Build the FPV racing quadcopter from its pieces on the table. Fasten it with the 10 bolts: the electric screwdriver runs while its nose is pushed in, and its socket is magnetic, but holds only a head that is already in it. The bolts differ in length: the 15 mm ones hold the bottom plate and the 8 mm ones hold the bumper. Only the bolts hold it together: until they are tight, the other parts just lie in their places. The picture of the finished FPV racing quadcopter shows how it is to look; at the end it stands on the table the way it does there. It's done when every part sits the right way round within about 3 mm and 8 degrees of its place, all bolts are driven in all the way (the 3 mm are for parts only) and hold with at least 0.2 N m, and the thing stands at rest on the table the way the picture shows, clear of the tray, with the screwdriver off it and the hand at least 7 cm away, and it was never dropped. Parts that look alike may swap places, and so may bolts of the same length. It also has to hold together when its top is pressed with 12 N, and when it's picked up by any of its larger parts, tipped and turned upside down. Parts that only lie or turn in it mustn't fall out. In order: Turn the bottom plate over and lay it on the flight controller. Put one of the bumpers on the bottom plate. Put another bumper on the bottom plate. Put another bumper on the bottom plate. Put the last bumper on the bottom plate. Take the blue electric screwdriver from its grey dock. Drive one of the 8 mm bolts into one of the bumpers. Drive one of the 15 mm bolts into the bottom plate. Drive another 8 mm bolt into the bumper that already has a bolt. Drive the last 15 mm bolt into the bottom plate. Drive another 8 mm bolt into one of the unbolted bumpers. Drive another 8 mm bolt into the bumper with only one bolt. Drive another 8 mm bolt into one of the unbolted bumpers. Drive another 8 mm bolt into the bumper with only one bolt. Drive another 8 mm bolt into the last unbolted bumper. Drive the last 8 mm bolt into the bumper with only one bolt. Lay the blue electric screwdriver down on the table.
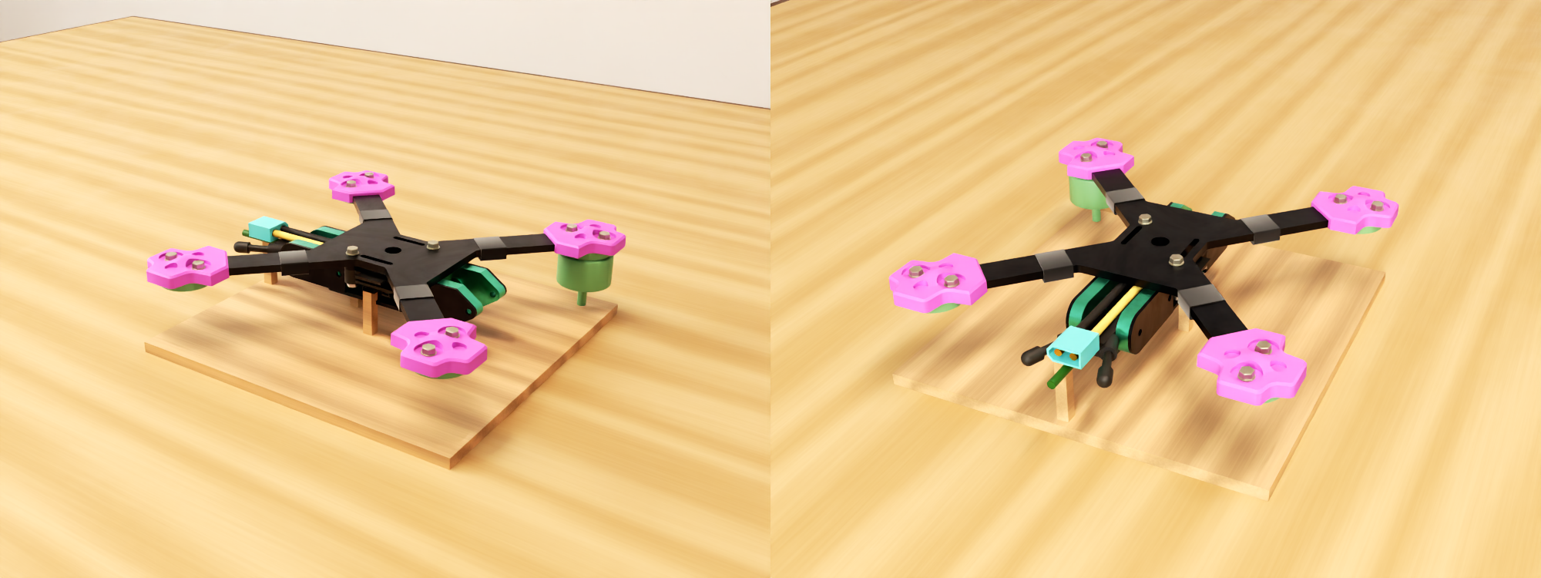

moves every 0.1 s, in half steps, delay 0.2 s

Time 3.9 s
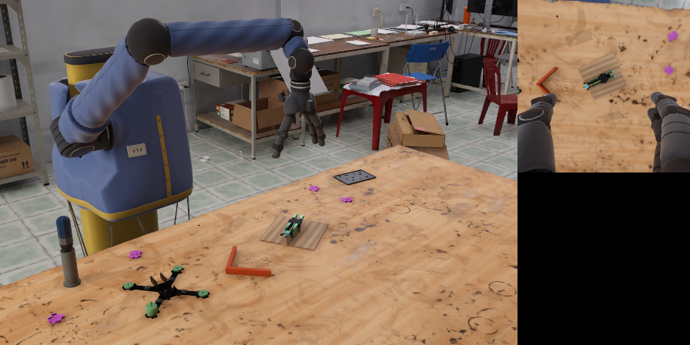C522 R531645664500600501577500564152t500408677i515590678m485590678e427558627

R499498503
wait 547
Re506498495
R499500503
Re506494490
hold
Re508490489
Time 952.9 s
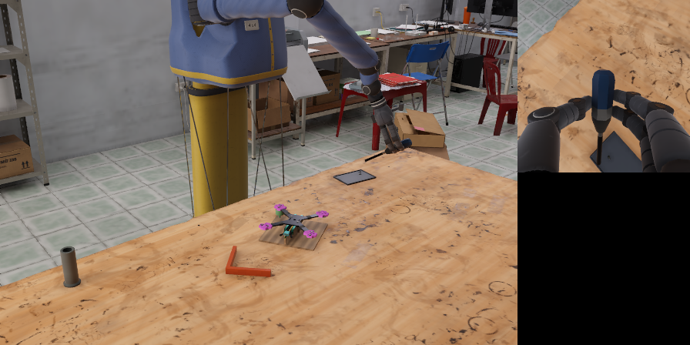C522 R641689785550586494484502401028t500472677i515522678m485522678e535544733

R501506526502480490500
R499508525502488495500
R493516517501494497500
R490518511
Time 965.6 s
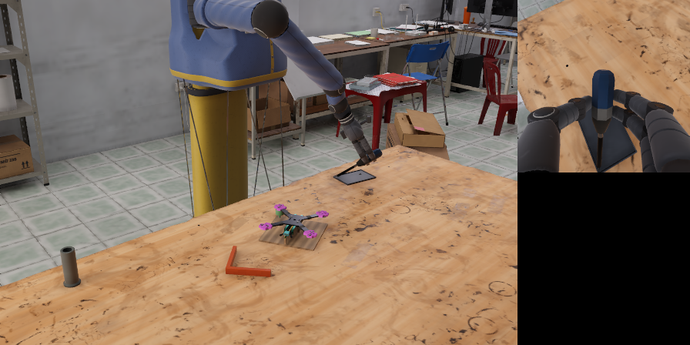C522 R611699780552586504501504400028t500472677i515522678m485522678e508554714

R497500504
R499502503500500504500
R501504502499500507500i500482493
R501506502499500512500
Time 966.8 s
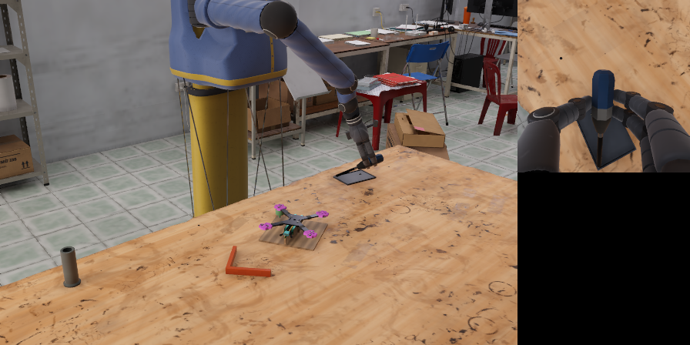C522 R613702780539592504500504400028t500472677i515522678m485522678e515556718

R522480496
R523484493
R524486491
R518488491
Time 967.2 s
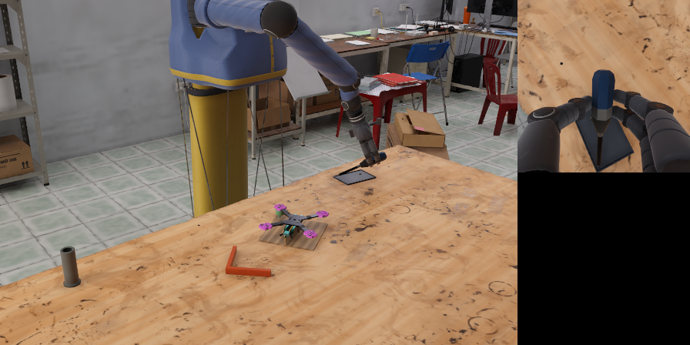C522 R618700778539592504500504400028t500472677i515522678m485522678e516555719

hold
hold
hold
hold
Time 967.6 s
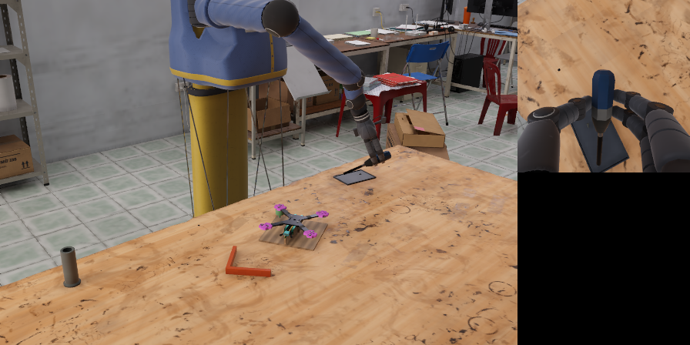C522 R619699777539592504500504400028t500472677i515522678m485522678e517554719

hold
hold
hold
hold
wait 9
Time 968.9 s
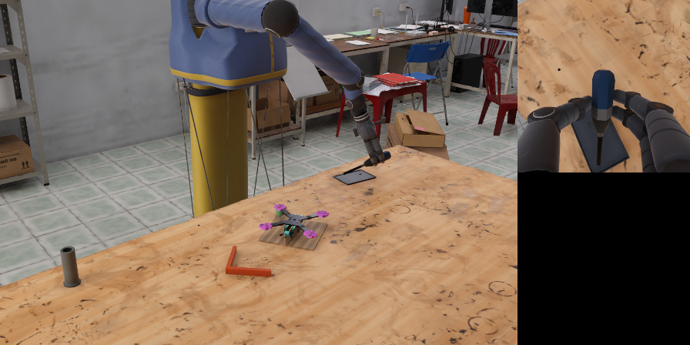C522 R619699777539592504500504400028t500472677i515522678m485522678e517554719

hold
hold
hold
hold
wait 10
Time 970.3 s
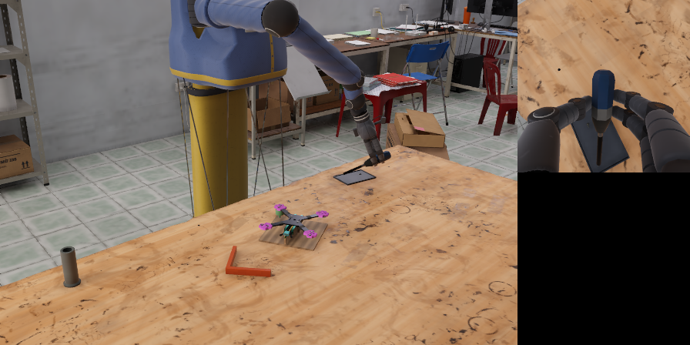C522 R619699777539592504500504400028t500472677i515522678m485522678e517554719

hold
hold
hold
hold
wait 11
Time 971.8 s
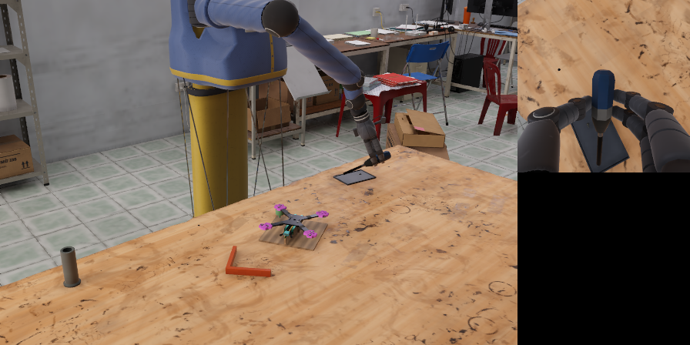C522 R619699777539592504500504400028t500472677i515522678m485522678e517554719

hold
hold
hold
hold
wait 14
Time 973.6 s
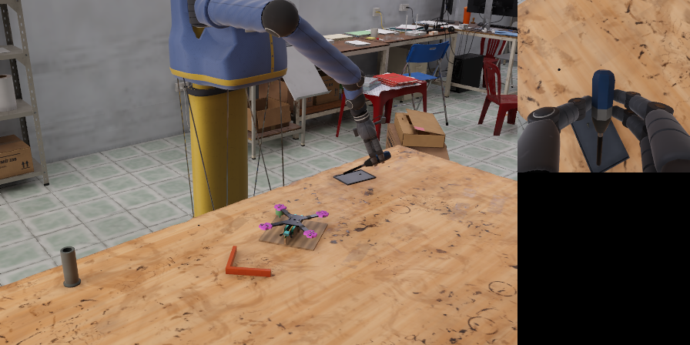C522 R619699777539592504500504400028t500472677i515522678m485522678e517554719

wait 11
R498494501
R497484499
R496472495
R490466485
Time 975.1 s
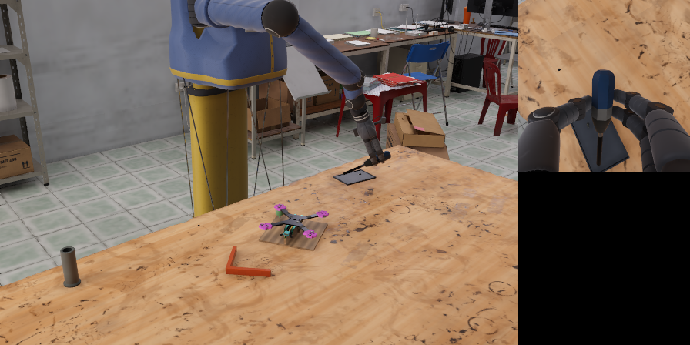C522 R619699777539592504500504400028t500472677i515522678m485522678e516553719

R486466476501506502500
R485474478501516502500
R489484486500528500500
R486488485498544501500
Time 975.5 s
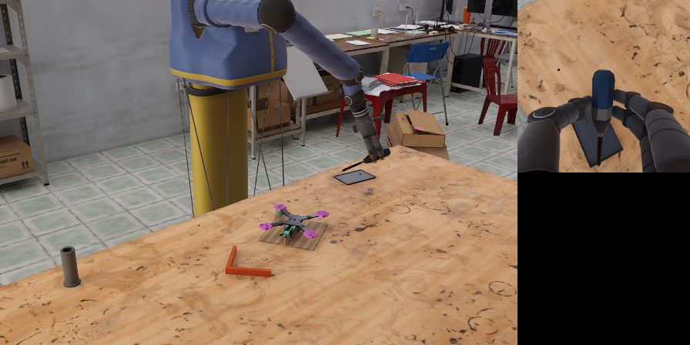C522 R616692772539592502495504400028t500472677i515522678m485522678e512549717

R484484477498558501500
R480482472498568501500e521498512
R478480468498574501500
R479478466498578501500
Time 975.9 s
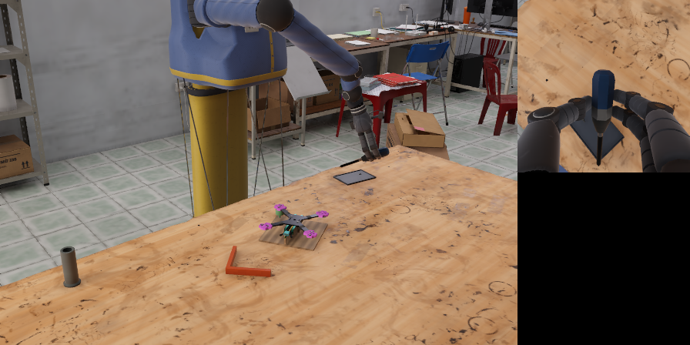C522 R613690766536592487457504410028t500472677i515522678m485522678e514549718

R477482462499580503500e544500527
R479482461499580503500
R479480461497578504500
R479482461497578504500
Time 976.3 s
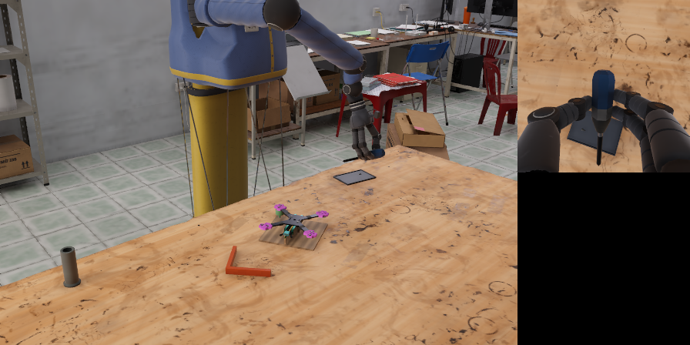C522 R608687757523593470415504448028t500472677i515522678m485522678e521549722

R477484462497580504500e549484536
R478484459497580504500e556454546
R479480457496580502500e547452542
R477478458498580501500e533466531
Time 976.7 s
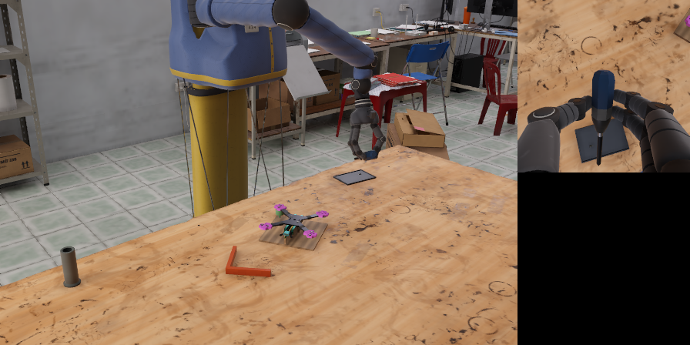C522 R602685748501592462400502502028t500472677i515522678m485522678e530545729

R475482457499578503500e526470527
R474480455499578503500e522468527
R475480457501578502500t500524490e512482516
R475478457501578502500e505490506
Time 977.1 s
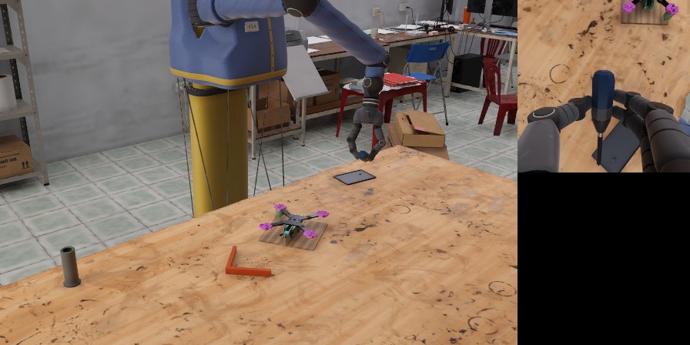C522 R597682740482592466413501550028t500472677i515522678m485522678e535537734

R476478456500578500500e495504494
R476482454498578501500e494504492
R473484453501578502500t500524491e487512486
R476482454500578500500e478518477
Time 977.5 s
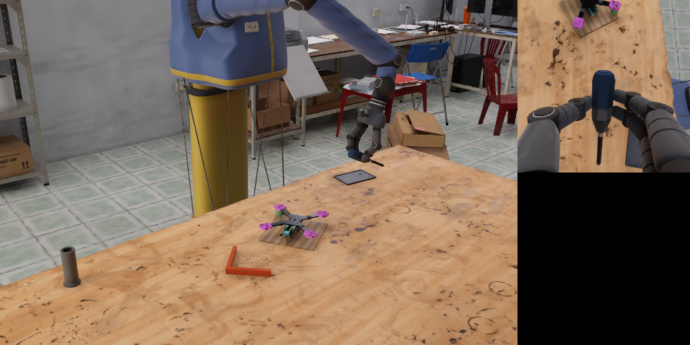C522 R591678730464592484461501592028t500472676i515522678m485522678e533536733

R475488457500578500500e475516476
R474484455500578500500
R472482456500578500500e453526463
R470484457500578500500e449516463
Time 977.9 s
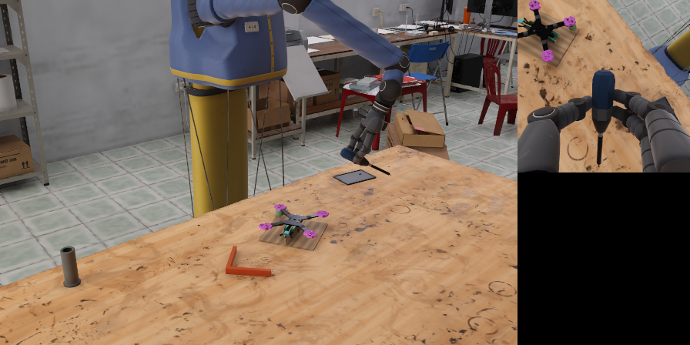C522 R586675721460592506518501598028t500472676i515522678m485522678e527537727

R473482458500576500500e444512463
R476482458500576500500
R473488458502576499500
R473484458501578497500e404536449
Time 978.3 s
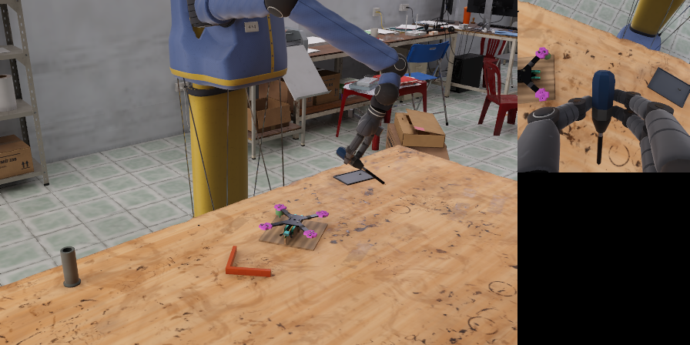C522 R581673713468591524563501578028t500472676i515522678m485522678e512540718

R473484458502578499500
R471480458508576503500e413526462
R469480459517572503500e421526469
R473484462529568501500
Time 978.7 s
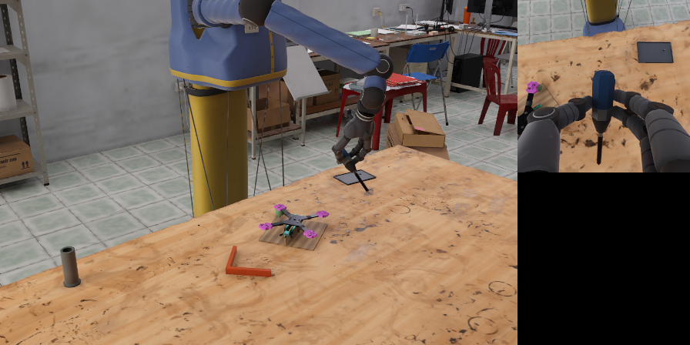C522 R575670703488590541597501525028t500472676i515522678m485522678e491546708

R472490460539566499500
R472488460543566493500
R469490464541564489500e373588477
R467490469537560484500
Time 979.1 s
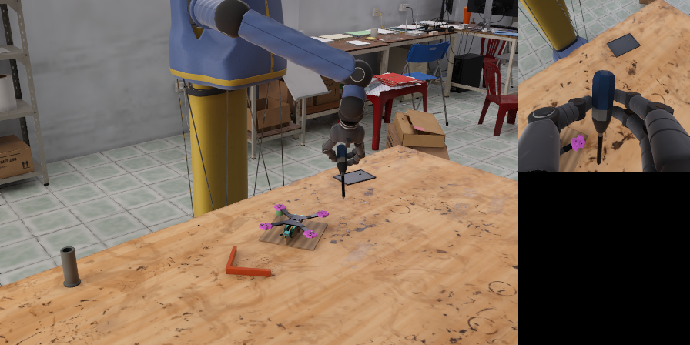C522 R571668695510579560598501482028t500472676i515522678m485522678e471558702

R472490474532556483500e352594496
R475488472532550478500e360580505
R474494470533544473500e375572513
R473496467535536467500e396582519
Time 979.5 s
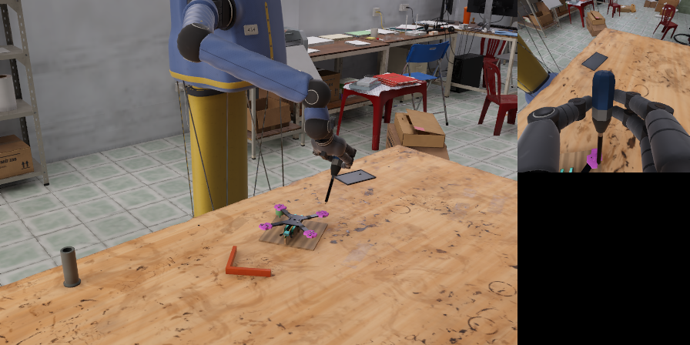C522 R565665687548557567580502441028t500472676i515522678m485522678e440575700

R470488457539522461500
R469494455540508459500
R475498463533502462500
R483500473524500471500
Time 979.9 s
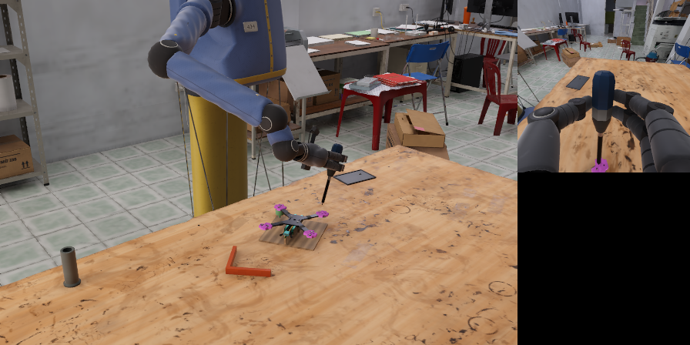C522 R559664678568525569570502429028t500472676i515522678m485522678e427590704

R486500480517500481500
R490500485510500489500
R494510492
R496514497501500497500
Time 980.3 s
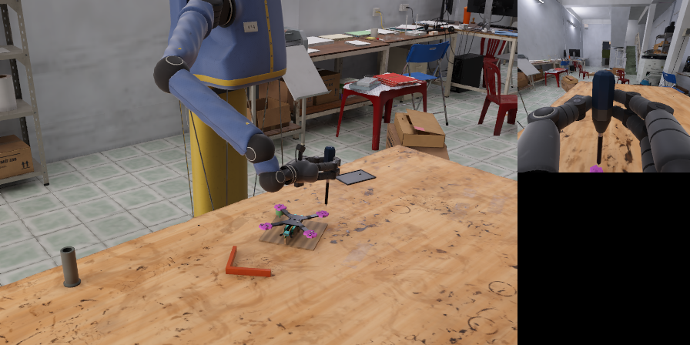C522 R555664672571506570570501429028t500472676i515522678m485522678e431598705

R501508502
hold
hold
hold
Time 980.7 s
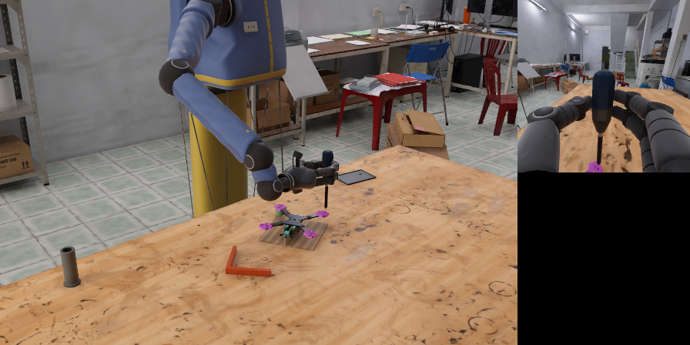C522 R555666670571504570570501429028t500472676i515522678m485522678e434600705

hold
hold
R500496504i500481493
hold
hold
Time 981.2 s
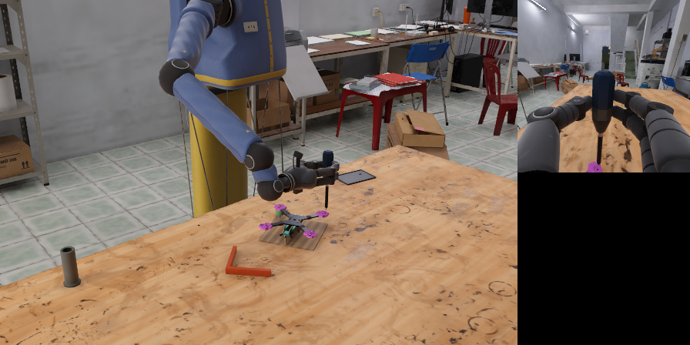C522 R555666670571504570570501429028t500472676i515522678m485522678e434600705

hold
hold
hold
hold
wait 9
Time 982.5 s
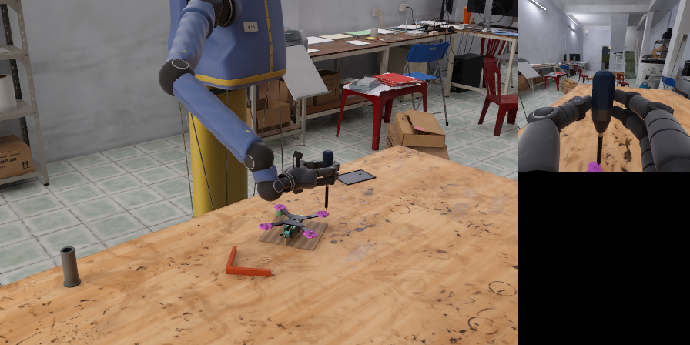C522 R555666670571504570570501429028t500472676i515522678m485522678e434600705

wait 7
R501500506
R500504509498500501500
R502506508
R501504506498500501500
R501504506
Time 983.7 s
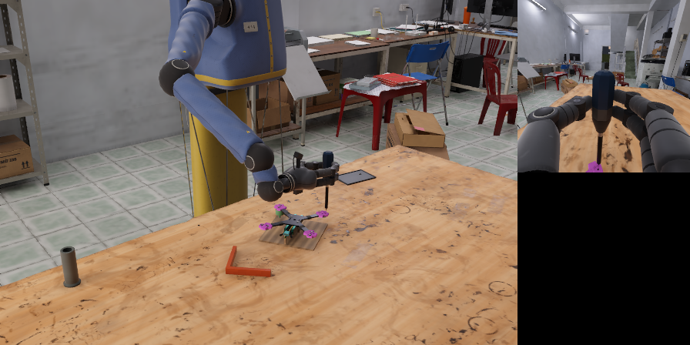C522 R555668671571505570570501429028t500472676i515522678m485522678e434600705

R499502503
R499500503
Rt500523491
R500496504
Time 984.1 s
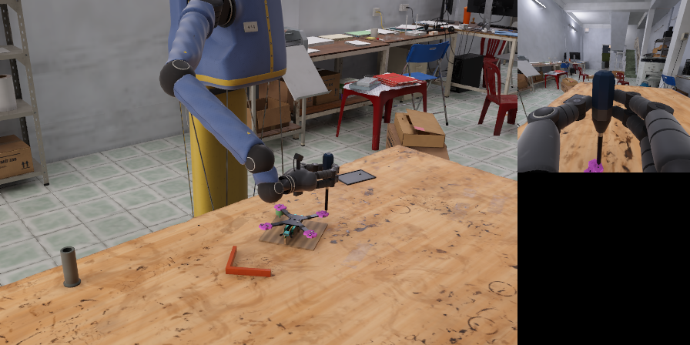C522 R555669671571505570571501429028t500472676i515522678m485522678e434600705

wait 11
R499496503
R499498503
R500500504
R500500504
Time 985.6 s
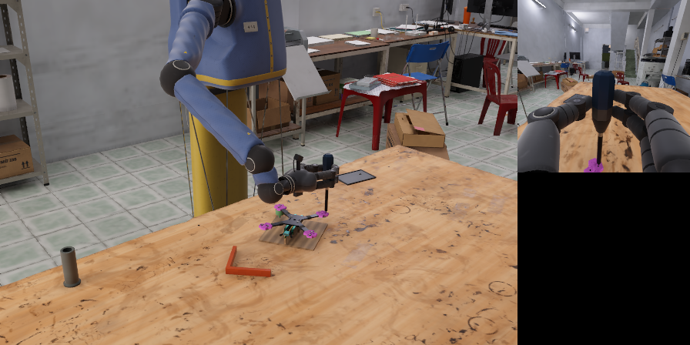C522 R555670671571505570570501429028t500472676i515522678m485522678e435600705

R500500504
hold
hold
R500498504
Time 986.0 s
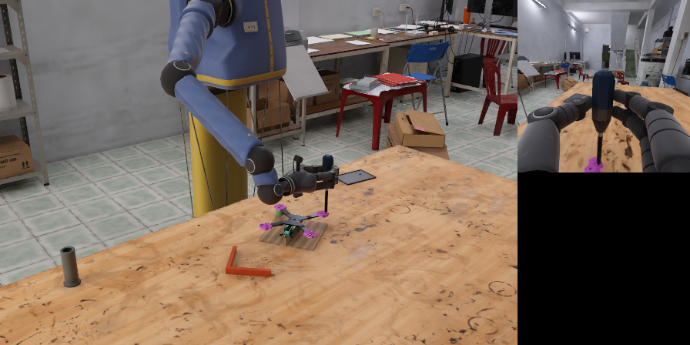C522 R555670671571505570570500429028t500472676i515522678m485522678e435601706

hold
Rm500480492
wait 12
R500494504
R500492504
hold
hold
R500496504
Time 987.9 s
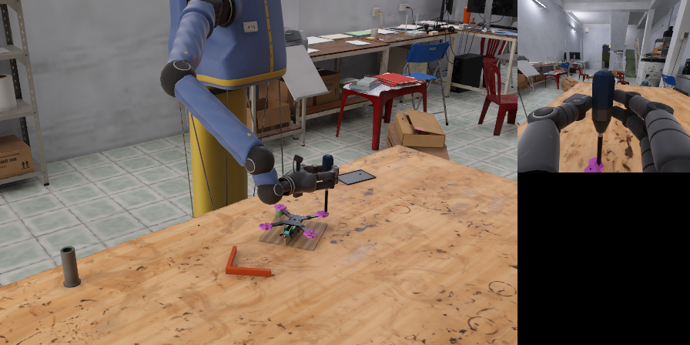C522 R555670671571505570570501429028t500472676i515522678m485522678e435601706

R500498504
R500500504
R501500502
hold
